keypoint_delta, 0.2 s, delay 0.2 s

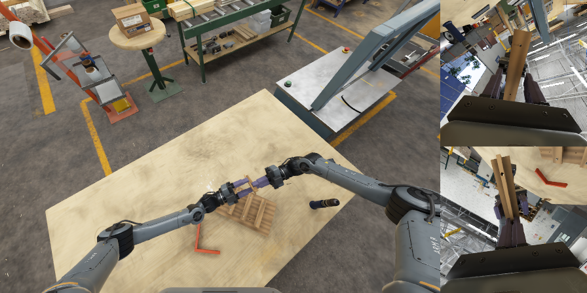R 162 688 135, -91 17 -37, 39 63 -67, 5. L 133 712 140, 91 -16 38, -39 -63 67, 46. Base. Head 0 64. Camera 928, 0 90 44, 100 0 0

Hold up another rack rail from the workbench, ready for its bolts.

R500500500501503497498497503 L500500500516525473484475527 E501500
